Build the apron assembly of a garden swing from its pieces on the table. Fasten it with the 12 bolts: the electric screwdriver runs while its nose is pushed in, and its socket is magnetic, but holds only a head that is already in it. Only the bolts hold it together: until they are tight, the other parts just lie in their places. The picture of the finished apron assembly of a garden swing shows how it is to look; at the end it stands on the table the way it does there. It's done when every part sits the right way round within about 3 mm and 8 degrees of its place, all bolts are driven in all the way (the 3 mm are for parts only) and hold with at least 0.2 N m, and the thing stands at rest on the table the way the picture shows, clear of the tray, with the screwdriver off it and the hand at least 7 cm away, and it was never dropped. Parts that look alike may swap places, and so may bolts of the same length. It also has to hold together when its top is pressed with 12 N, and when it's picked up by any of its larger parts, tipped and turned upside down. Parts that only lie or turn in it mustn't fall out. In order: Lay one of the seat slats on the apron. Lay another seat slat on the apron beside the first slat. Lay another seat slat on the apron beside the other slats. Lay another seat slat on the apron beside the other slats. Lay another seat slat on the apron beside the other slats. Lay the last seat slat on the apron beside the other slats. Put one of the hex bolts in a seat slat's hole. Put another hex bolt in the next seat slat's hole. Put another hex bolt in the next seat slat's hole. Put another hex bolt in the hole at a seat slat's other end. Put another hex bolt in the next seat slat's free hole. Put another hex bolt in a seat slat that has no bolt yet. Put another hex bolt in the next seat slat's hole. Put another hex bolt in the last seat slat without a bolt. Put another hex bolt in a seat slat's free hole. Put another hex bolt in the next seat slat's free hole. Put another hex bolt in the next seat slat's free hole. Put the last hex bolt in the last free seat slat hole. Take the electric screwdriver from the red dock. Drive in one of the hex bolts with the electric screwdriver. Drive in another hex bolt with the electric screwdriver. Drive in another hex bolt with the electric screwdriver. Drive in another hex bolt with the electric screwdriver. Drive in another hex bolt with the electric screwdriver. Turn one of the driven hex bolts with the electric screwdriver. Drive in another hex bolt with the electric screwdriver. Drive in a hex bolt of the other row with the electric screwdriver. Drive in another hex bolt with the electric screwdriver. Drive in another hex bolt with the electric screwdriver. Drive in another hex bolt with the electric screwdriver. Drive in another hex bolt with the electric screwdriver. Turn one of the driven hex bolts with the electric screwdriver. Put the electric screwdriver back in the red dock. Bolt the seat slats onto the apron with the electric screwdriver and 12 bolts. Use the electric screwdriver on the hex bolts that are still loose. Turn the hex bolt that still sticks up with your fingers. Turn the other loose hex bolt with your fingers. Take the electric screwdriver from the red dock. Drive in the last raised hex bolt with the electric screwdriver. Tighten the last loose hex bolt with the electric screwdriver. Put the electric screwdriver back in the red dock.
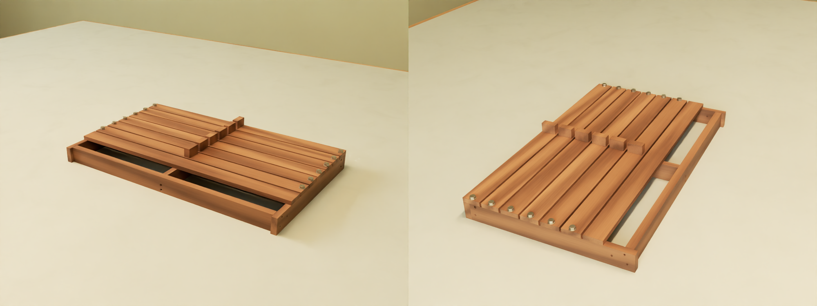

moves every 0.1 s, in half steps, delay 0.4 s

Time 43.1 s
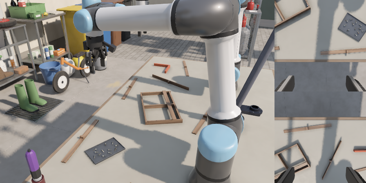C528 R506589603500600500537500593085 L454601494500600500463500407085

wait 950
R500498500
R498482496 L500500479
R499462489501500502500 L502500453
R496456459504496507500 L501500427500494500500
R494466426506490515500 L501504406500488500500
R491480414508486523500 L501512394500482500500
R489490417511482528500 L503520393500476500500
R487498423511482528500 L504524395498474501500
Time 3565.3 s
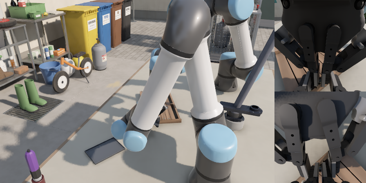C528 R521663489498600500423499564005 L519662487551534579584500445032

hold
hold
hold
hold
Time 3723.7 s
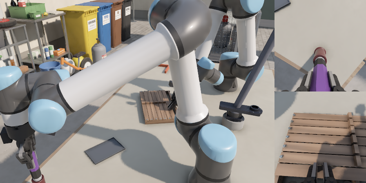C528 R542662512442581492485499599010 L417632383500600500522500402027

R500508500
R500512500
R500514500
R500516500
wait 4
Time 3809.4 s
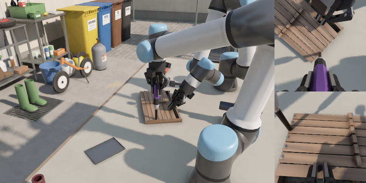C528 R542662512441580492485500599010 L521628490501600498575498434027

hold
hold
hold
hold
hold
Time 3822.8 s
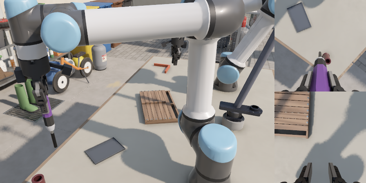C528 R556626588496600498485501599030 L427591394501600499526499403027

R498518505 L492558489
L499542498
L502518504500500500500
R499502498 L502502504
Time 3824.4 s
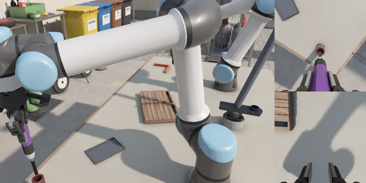C528 R557634598501600500485500599030 L417607384500600499522499402027

L500554500
L500548500
L500540500
L500532500
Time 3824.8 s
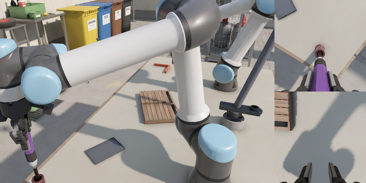C528 R557634598501600500485500599030 L417617384500600499522499402027

L502524499
L500518500
L501510502
L501506502
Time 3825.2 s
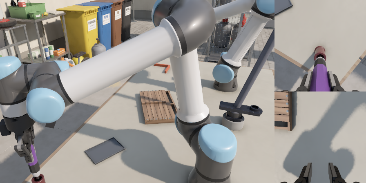C528 R557634598501600500485500599030 L417628384500600499522499402027

L500502500
hold
hold
hold
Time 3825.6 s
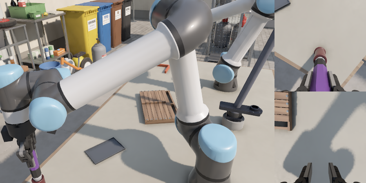C528 R557634598501600500485500599030 L417631384500600498522498402027

hold
hold
hold
hold
L500500500502500499523
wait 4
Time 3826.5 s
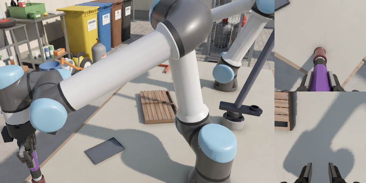C528 R557634598501600500485500599030 L417632384500600498522498402027

L500490500
L500476500
L500454500
L501438502
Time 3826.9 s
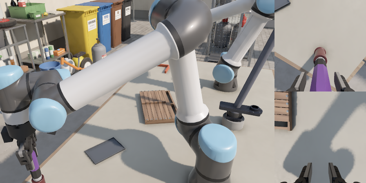C528 R557634598501600500485500599030 L417632384500600499522499402050

L500426500
L500424500
L500428500
L500440500
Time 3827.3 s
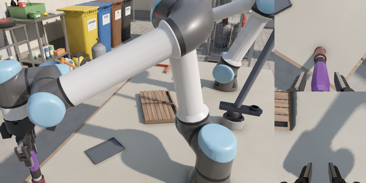C528 R557634598501600500485500599030 L417625384500600499522499402050

L500462500
hold
hold
hold
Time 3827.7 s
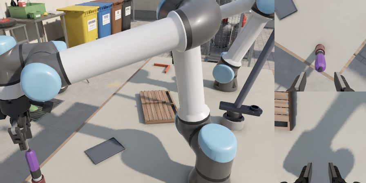C528 R557634598501600500485500599030 L417609384500600499522499402050

hold
hold
hold
hold
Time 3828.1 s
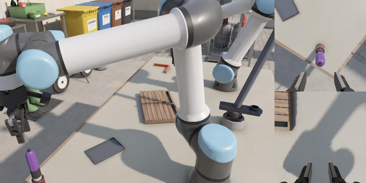C528 R557634598501600500485500599030 L417606384500600499522499402050

hold
hold
hold
hold
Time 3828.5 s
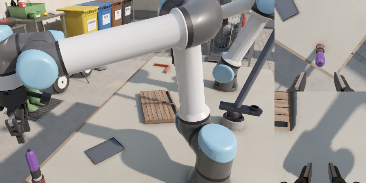C528 R557634598501600500485500599030 L417606384500600499522499402050

hold
hold
hold
hold
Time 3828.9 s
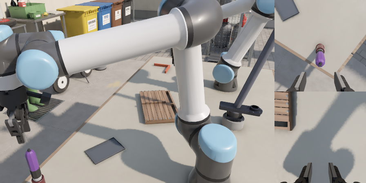C528 R557634598501600500485500599030 L417606384500600499522499402050

done
